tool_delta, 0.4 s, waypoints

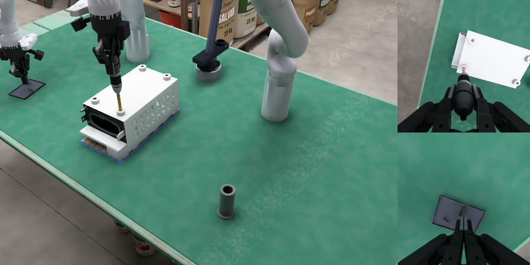R -635 765 1193, 0 100 0, -5 0 -100, 0. L -225 523 891, 0 100 0, 28 0 96, 29. Camera 826, 0 65 76, 100 -1 0

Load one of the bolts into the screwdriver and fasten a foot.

R501500499499500500500 L500500505499500500471
